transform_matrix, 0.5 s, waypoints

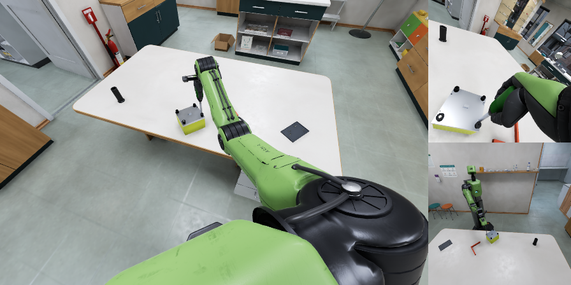R 734 -198 996, 1 2 -100, 99 -14 0, 28, tips 15 24 124, 24 66 125, 6 67 126, -10 43 56. Base. Head -22 56. Camera 117 -27 1505, 52 -21 -83, -38 -93 0
matrix: 0.135 0.991 0.006 0.734 0.991 -0.136 0.022 -0.198 0.023 0.002 -1.000 0.996; gripper: 0.028; thumb: 0.015 0.024 0.124; index: 0.024 0.066 0.125; middle: 0.006 0.067 0.126; ring: -0.010 0.043 0.056
base: 0.000 0.000 0.000
head: -0.385 0.977

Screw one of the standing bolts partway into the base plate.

matrix: 0.130 0.991 -0.005 0.733 0.991 -0.130 0.012 -0.200 0.011 -0.007 -1.000 0.998; gripper: 0.014; thumb: 0.018 0.056 0.113; index: 0.022 0.050 0.120; middle: 0.006 0.051 0.119
base: 0.000 0.000 0.001
head: -0.385 0.975
